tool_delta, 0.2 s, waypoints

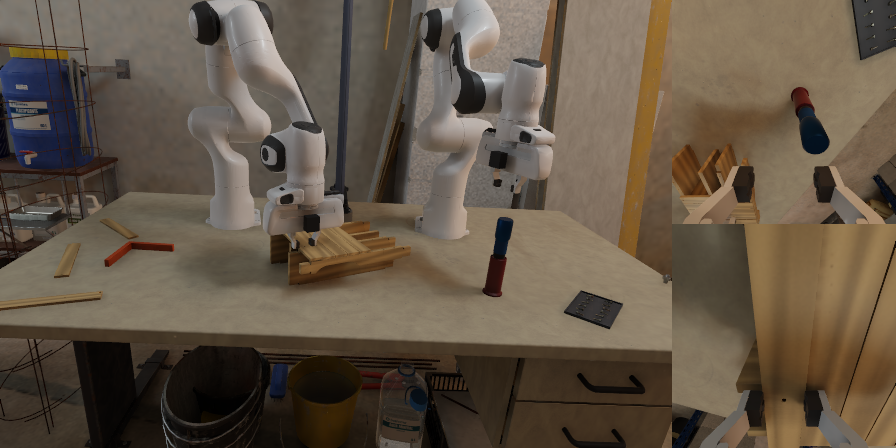R -59 404 997, 0 100 0, 89 0 45, 30. L 428 245 1035, 0 100 0, 42 0 -91, 46. Camera 515, 2 33 94, 100 -5 0

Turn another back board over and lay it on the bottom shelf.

R500500500500500499515
